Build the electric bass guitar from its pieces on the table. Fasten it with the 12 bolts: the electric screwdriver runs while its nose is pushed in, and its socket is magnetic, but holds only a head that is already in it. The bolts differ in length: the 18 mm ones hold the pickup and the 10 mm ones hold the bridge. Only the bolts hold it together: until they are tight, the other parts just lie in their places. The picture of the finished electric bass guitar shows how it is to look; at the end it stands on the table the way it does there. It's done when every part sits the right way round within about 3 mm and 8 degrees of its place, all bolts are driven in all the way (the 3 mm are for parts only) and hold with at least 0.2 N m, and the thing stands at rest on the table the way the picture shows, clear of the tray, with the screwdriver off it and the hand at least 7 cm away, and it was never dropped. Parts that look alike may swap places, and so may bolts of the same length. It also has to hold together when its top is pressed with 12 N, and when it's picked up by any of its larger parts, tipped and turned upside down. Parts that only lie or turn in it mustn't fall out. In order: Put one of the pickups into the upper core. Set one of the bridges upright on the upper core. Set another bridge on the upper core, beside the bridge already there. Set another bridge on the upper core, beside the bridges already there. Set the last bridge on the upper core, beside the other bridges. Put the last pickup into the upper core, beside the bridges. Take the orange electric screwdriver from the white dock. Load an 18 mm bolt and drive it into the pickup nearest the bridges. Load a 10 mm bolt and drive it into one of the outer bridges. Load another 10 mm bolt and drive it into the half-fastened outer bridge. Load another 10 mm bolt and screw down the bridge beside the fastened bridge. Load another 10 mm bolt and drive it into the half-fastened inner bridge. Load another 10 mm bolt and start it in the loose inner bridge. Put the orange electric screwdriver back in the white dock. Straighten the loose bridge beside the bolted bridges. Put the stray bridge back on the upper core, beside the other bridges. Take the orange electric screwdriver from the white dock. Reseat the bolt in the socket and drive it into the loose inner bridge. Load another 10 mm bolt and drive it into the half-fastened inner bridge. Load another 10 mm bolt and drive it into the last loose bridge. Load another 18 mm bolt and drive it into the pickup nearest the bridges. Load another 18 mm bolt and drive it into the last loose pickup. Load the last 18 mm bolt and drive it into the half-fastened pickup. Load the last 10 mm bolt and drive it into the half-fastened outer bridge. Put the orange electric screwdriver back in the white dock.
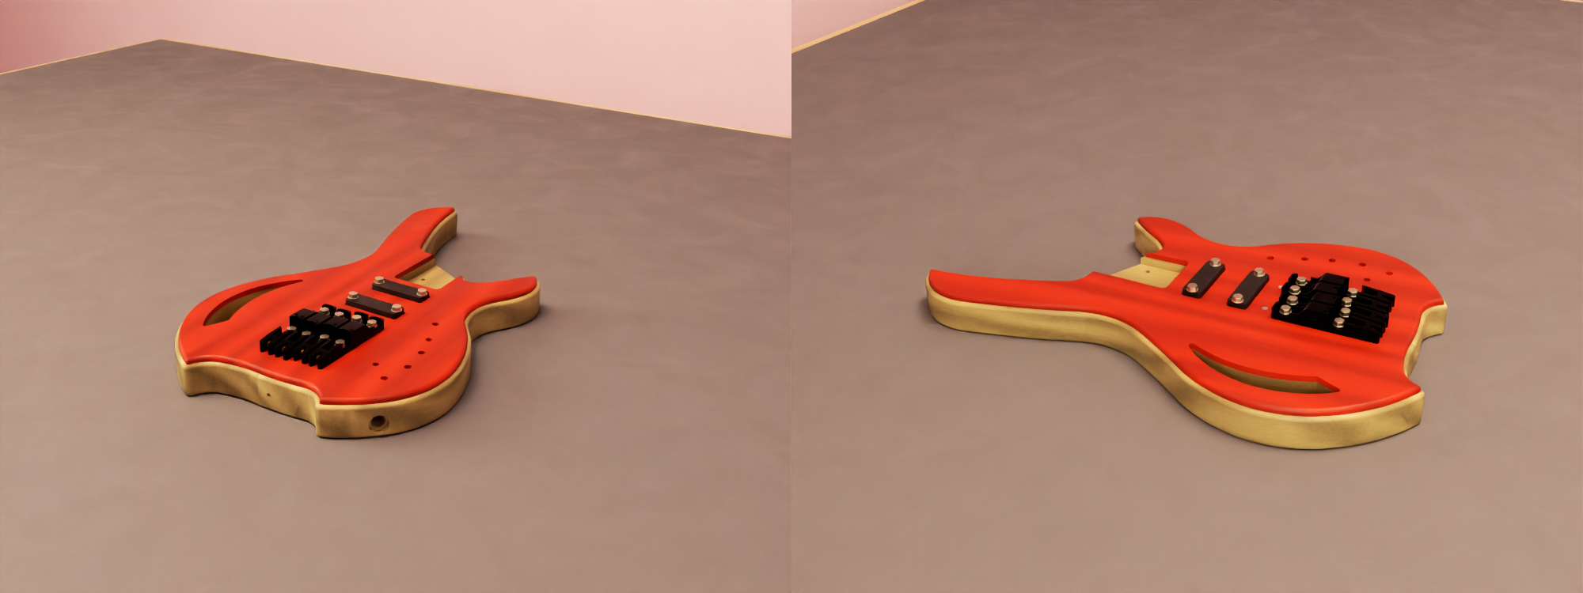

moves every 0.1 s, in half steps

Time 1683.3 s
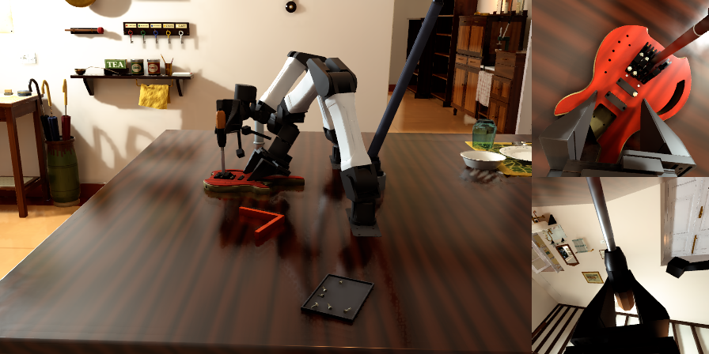C517 R467590647468493406595499468027 L490626642455588486472501596072

hold
hold
hold
hold
hold
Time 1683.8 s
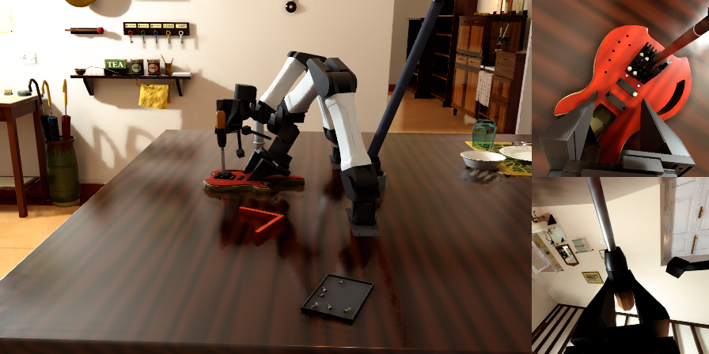C517 R467590647468493406595499468027 L490626642455588486472501596072

hold
hold
hold
hold
hold
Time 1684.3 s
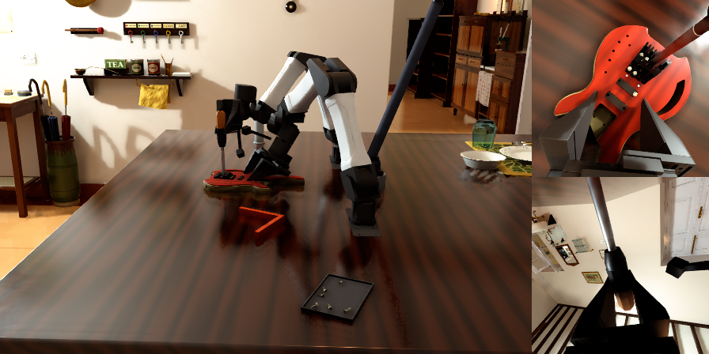C517 R467590647468493406595499468027 L490626642455588486472501596072

hold
hold
hold
hold
hold
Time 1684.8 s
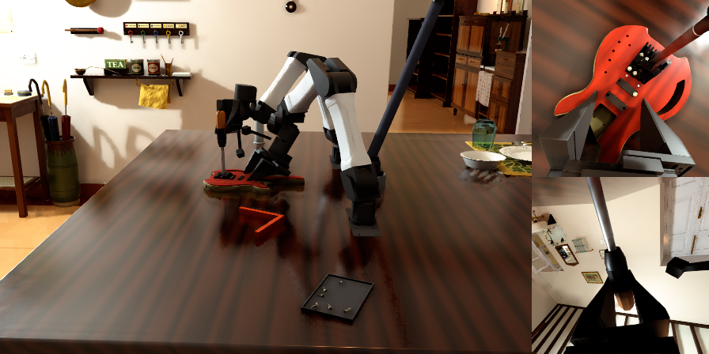C517 R467590647468493406595500468027 L490626642455588486472501596072

hold
hold
hold
hold
hold
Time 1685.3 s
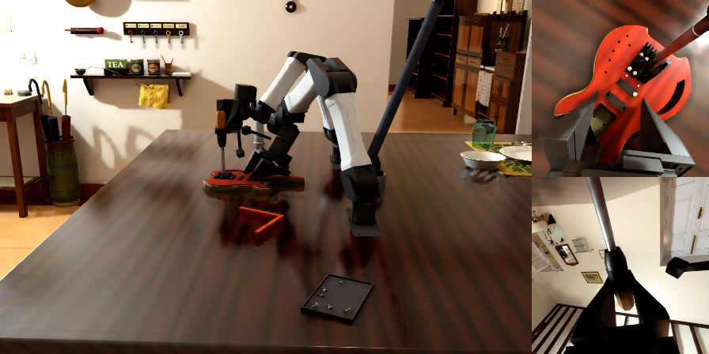C517 R467590647468493406595500468027 L490626642455588486472501596072

hold
hold
hold
hold
hold
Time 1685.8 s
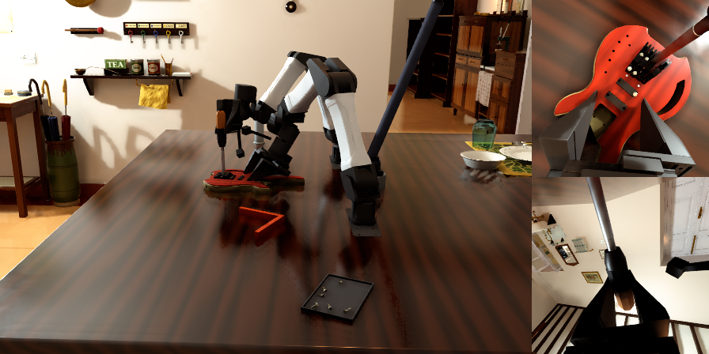C517 R467590647468493406595500468027 L490626642455588486472501596072

hold
hold
hold
hold
hold
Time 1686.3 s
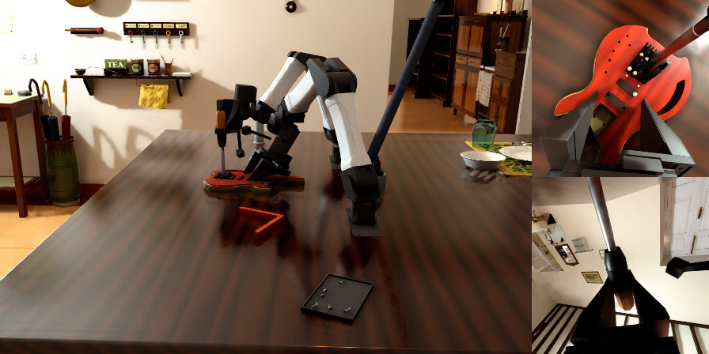C517 R467590647468493406595500468027 L490626642455588486472501596072

hold
hold
hold
hold
hold
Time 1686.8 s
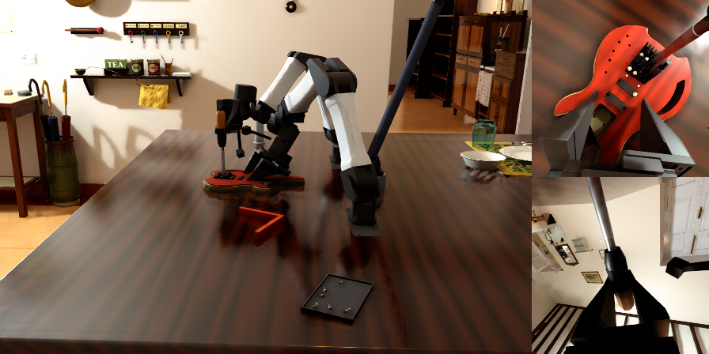C517 R467590647468493406595500468027 L490626642455588486472501596072

hold
hold
hold
hold
hold
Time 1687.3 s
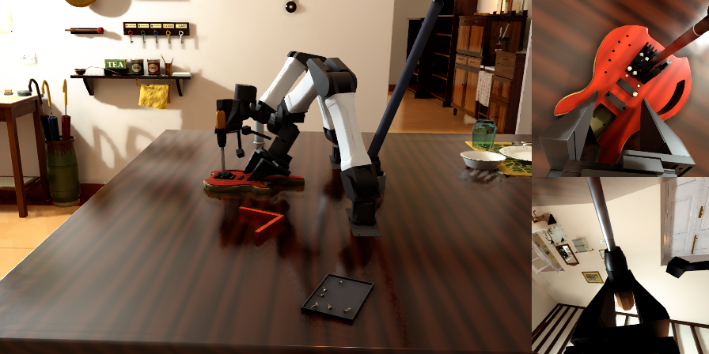C517 R467590647468493406595499467027 L490626642455588486472501596072

hold
hold
hold
hold
hold
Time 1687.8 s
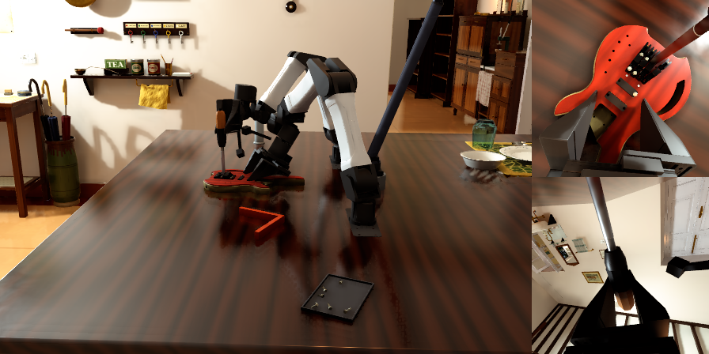C517 R467590647468493406595499468027 L490626642455588486472501596072

hold
hold
hold
hold
hold
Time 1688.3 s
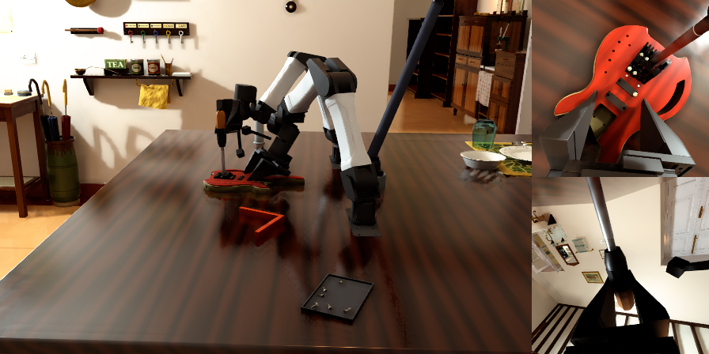C517 R467590647468493406595499468027 L490626642455588486472501596072

hold
hold
hold
hold
hold
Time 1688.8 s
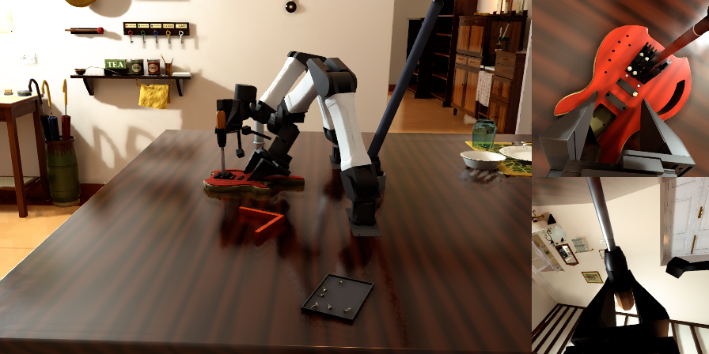C517 R467590647468493406595500468027 L490626642455588486472501596072

hold
hold
hold
hold
hold
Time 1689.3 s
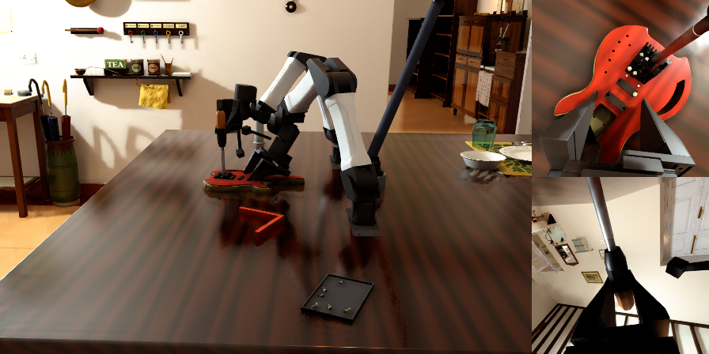C517 R467590647468493406595500468027 L490626642455588486472501596072

hold
hold
hold
hold
hold
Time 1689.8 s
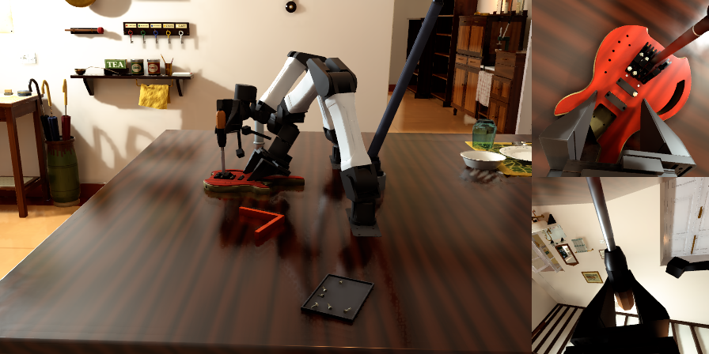C517 R467590647468493406595500468027 L490626642455588486472501596072

hold
hold
hold
hold
hold
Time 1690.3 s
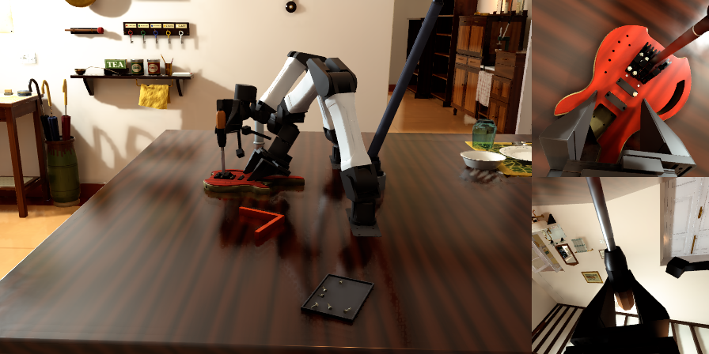C517 R467590647468493406595500468027 L490626642455588486472501596072

hold
hold
hold
hold
hold
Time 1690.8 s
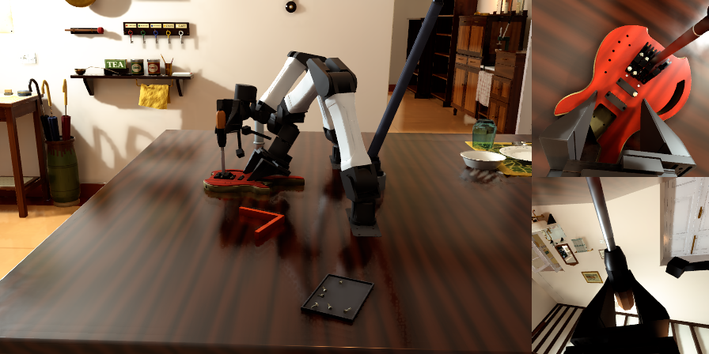C517 R467590647468493406595500468027 L490626642455588486472501596072

hold
hold
hold
hold
hold
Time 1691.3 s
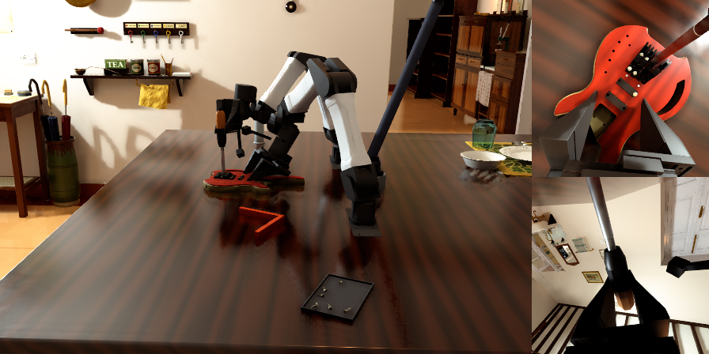C517 R467589647467493406595499467027 L490626642455588486472501596072

hold
hold
hold
hold
hold
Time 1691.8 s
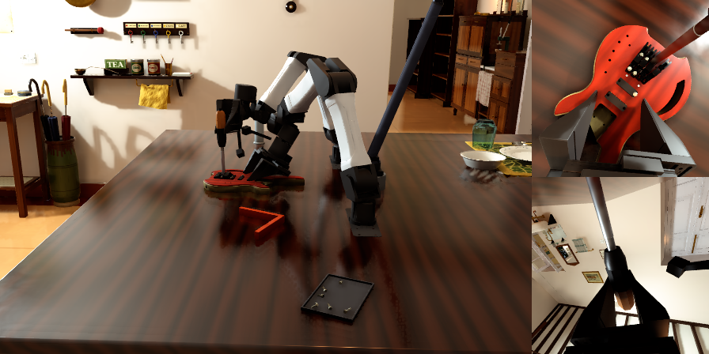C517 R467589647467493406595499467027 L490626642455588486472501596072

hold
hold
hold
hold
hold
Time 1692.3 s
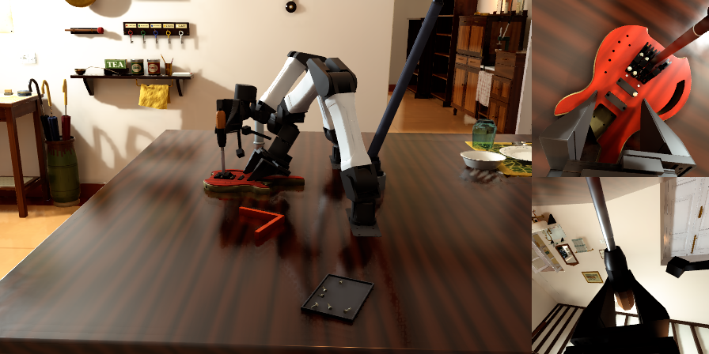C517 R467589647468493406595499468027 L490626642455588486472501596072

hold
hold
hold
hold
hold
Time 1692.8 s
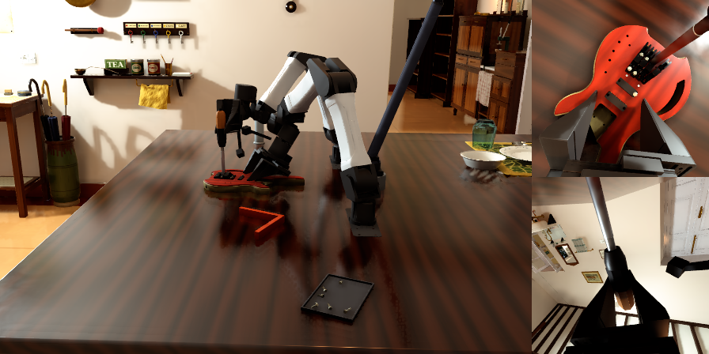C517 R467589647468493406595500468027 L490626642455588486472501596072

hold
hold
hold
hold
hold
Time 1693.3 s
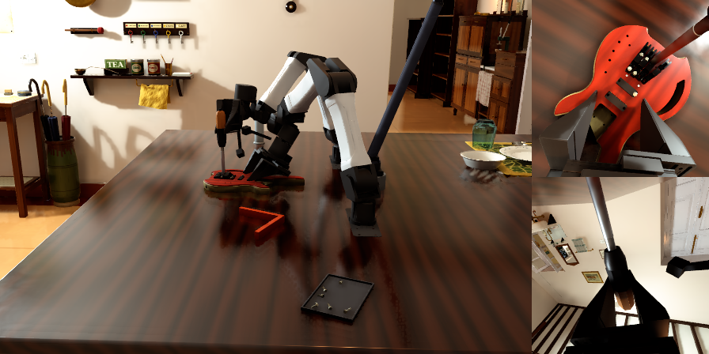C517 R467589647468493406595500468027 L490626642455588486471501596072

hold
hold
hold
hold
hold
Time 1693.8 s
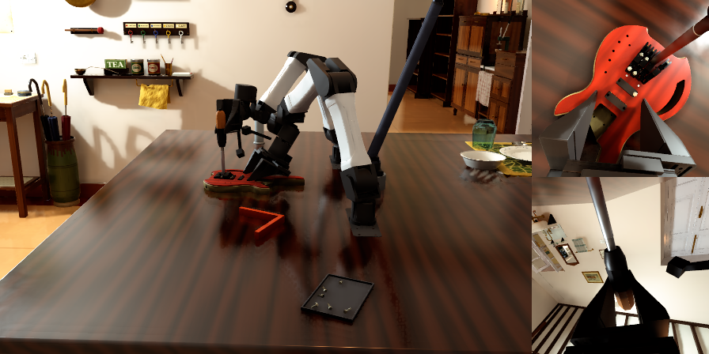C517 R467589647468493406595499468027 L490626642455588486471501596072

hold
hold
hold
hold
hold
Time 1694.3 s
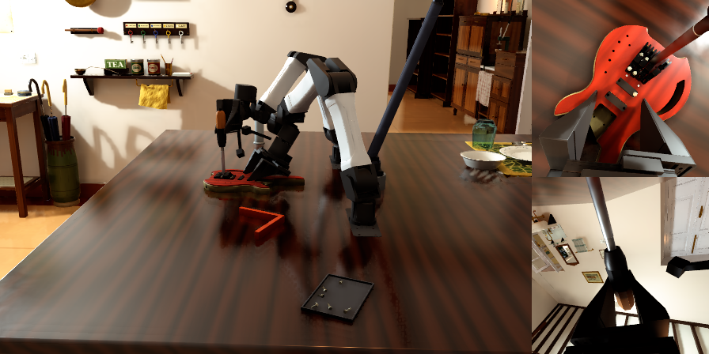C517 R467589647467493406595499467027 L490626642455588486471501596072

hold
hold
hold
hold
hold
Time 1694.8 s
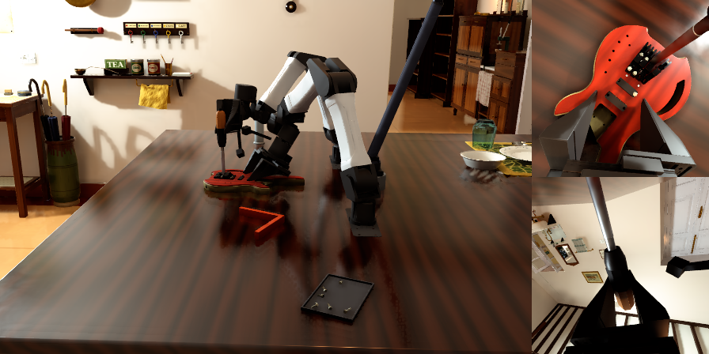C517 R467589647468493406595499468027 L490626642455588486471501596072

hold
hold
hold
hold
hold
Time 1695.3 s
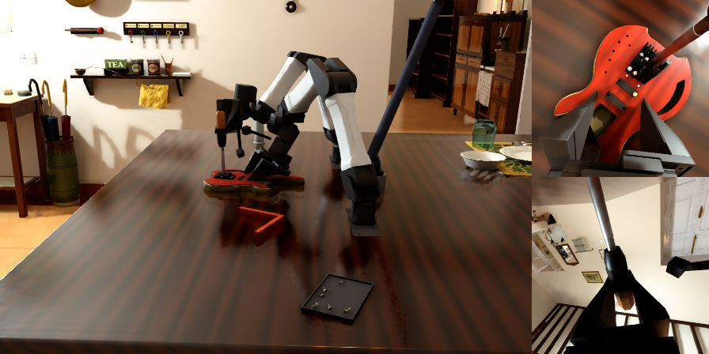C517 R467589647468493406595500468027 L490626642455588486471501596072

hold
hold
hold
hold
hold
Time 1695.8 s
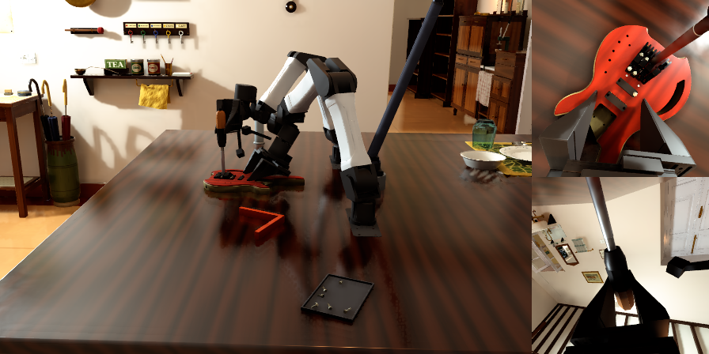C517 R467589647468493406595499468027 L490626642455588486471501596072

hold
hold
hold
hold
hold
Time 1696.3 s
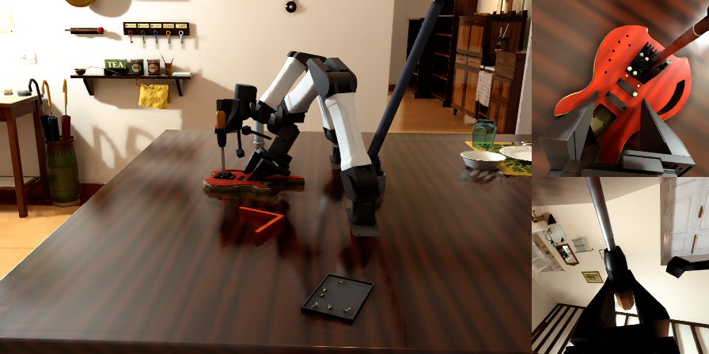C517 R467589647468493406595499468027 L490626642455588486471501596072

hold
hold
hold
hold
hold
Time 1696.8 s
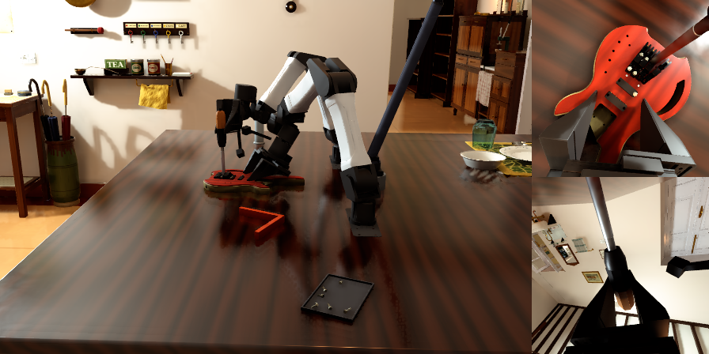C517 R467589647468493406595499468027 L490626642455588486471501596072

hold
hold
hold
hold
hold
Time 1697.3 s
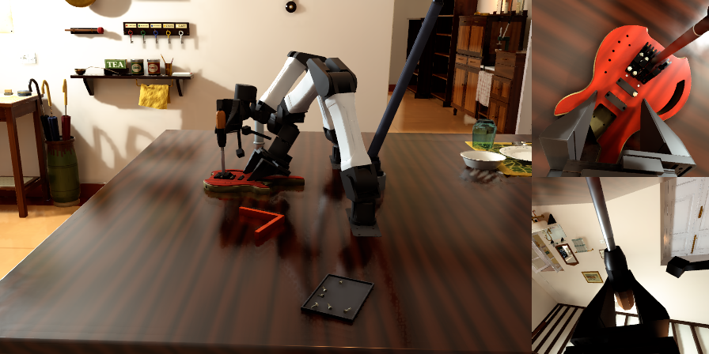C517 R467589647468493406595499468027 L490626642455588486471501596072

hold
hold
hold
hold
hold
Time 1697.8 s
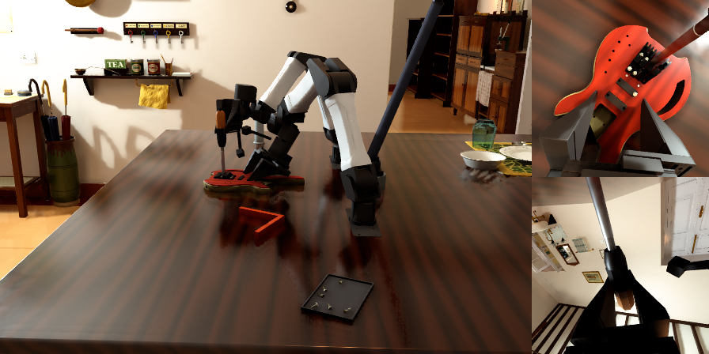C517 R467589647467493406595499467027 L490626642455588486471501596072

hold
hold
hold
hold
hold
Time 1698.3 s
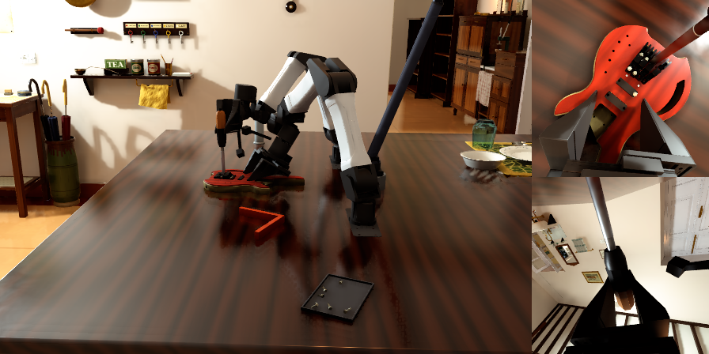C517 R467589647468493406595499468027 L490626642455588486471501596072

R503500502501496506500
R500492500500500507500
R496484499499500509500
R496474499496500512500
R496464499495500518500
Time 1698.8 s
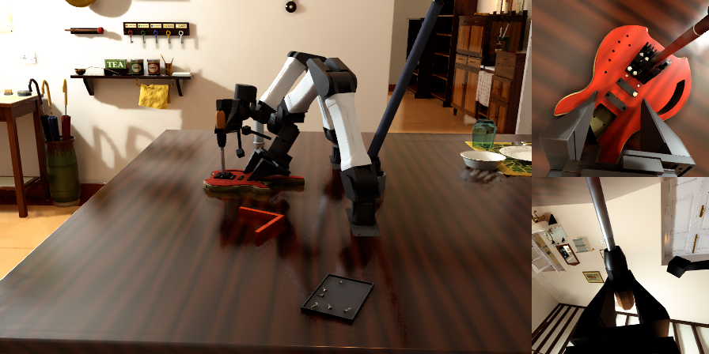C517 R467589647467493406594499467027 L490626642455588486471501596072

R496454499494500523500
R497444501493500527500
R497434501492500533500
R496424499489500536500
R496414499489500541500
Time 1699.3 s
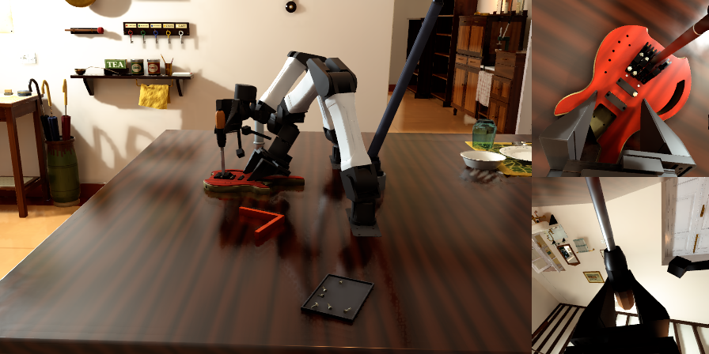C517 R466589647466492406594499466027 L490626642455588486471501596072

R496406499488500542500
R494400501487500547500
R496398502
R496398502486502549500
R497398501
